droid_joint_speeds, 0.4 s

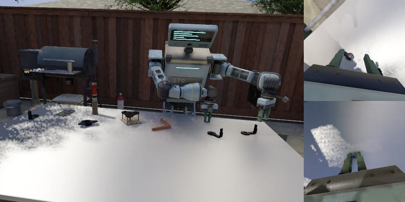R joints 93 -8 -89 86 -115 93 -87, 373 134 20, 0 0 -100, 0 100 0, 16. L joints 104 47 -70 73 78 -97 59, 600 383 135, 0 0 -100, 58 -81 0, 60. Torso joints 390. Base. Camera 1684 -258 522, -96 0 -28, -1 100 5

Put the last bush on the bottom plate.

[0.13, 0.25, 0.14, 0.36, 0.15, 0.16, 0.06, 0.91, 0.00, 0.00, 0.00, 0.00, 0.00, 0.00, 0.00, 0.45, 0.000, 0.000, 0.000, 0.000]
